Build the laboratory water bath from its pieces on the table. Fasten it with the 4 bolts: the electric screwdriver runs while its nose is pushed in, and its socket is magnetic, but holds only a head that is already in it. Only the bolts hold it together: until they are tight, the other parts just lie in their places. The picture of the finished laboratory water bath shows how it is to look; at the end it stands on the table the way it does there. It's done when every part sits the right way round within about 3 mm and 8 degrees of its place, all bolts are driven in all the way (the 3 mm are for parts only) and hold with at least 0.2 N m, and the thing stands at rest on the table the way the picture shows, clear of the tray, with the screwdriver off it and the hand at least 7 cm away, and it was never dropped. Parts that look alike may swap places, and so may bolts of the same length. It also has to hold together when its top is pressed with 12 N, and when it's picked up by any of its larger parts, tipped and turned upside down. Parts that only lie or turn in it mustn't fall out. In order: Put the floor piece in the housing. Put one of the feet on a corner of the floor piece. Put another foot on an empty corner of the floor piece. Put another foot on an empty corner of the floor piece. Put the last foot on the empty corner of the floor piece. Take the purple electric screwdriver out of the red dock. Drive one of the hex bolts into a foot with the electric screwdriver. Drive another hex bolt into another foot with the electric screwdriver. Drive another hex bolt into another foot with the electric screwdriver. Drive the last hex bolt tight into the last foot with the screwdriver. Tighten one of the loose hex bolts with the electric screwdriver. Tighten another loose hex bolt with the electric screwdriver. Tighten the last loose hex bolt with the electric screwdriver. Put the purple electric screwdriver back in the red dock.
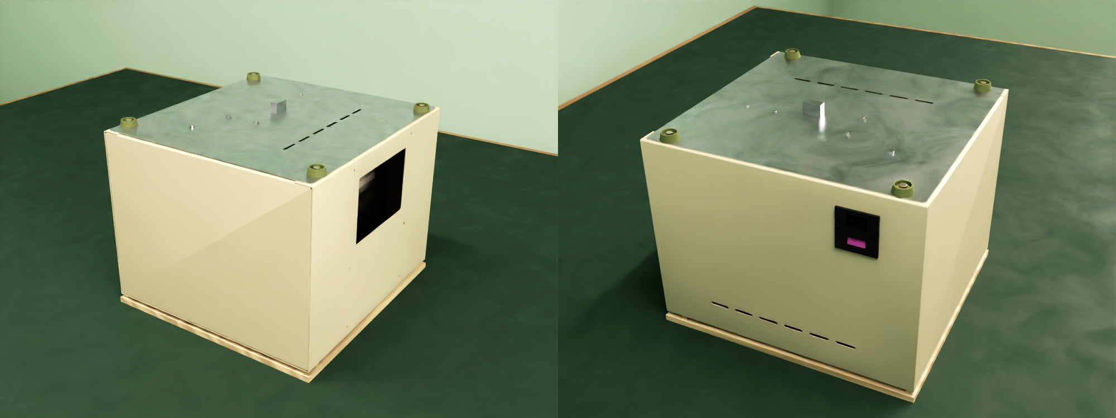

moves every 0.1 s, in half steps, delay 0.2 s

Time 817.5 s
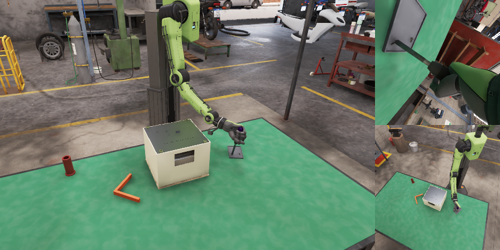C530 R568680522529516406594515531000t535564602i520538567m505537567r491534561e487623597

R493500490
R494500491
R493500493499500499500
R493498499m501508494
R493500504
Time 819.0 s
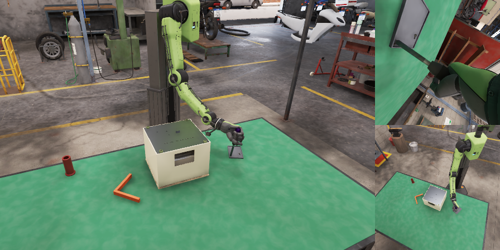C530 R565680519528516405594514531000t535564602i520538567m505537567r491534561e485623595

R500484506499498501500
R501482504
R501486504
R500494503
hold
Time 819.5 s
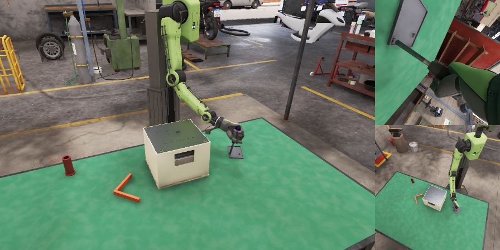C530 R565677520529515406594515531000t535564602i520538567m505537567r491534561e482623597

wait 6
Ri501509489
hold
Rm501508494
hold
hold
hold
hold
hold
Rm499509495
hold
hold
hold
hold
hold
Rm500508494
Ri501509490
hold
Rr499509492
hold
hold
hold
hold
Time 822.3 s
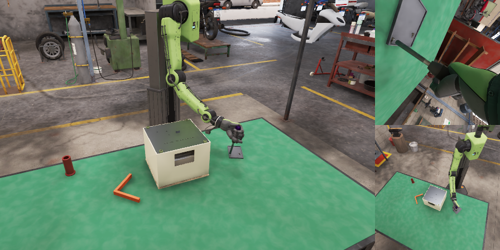C530 R565677520529515406594515531000t535564602i520538567m505536567r490534561e482623597

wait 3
Rr500510492
hold
R500482500499498501500
R500456500493496504500
R497438500486494508500
R494434500479492513500
R492436500476492515500
R490440501476492518500
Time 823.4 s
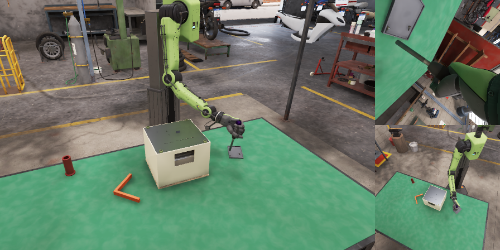C530 R564667520531509405592522532000t535564602i520538567m505536567r491534561e477624597

R490442501474492520500r499510492
R489442503474492520500
R490442504476492518500
R487442504476492518500
R489446506477492520500
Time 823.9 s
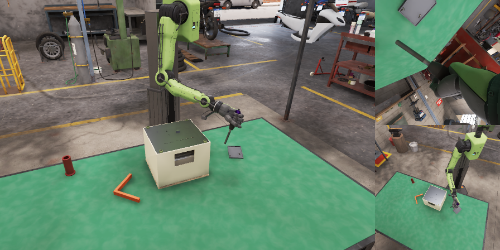C530 R561649520539491408583548530000t535564602i520538567m505536567r491534561e465623597

R489448506477494520500
R493462504484494513500
R497484503494498506500
hold
Rm500509495r498510492
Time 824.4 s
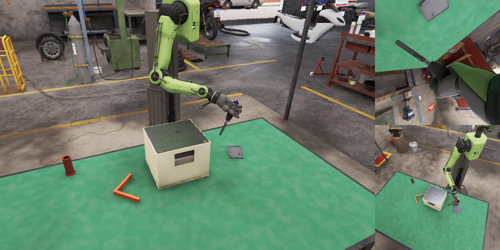C530 R559638521545482413574563525000t535564602i520538567m505536567r491534561e459621595

hold
R499498501500500500500 B500500501
R506498506 B500500509
R520500517499498499500 B500500523
R542500531r499510492 B500500538
